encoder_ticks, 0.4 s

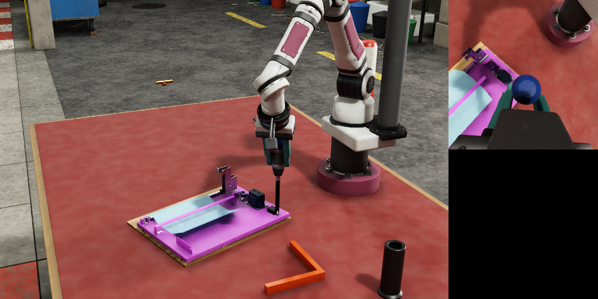R joints -33 29 102 -38 91 136, 273 126 924, -27 -39 -88, -82 57 0, 29. Camera 795 1218 1456, -31 -87 -38, -94 34 -2
1672,2377,3203,1620,3084,3593,29

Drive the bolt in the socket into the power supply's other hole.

1670,2375,3207,1621,3082,3596,0
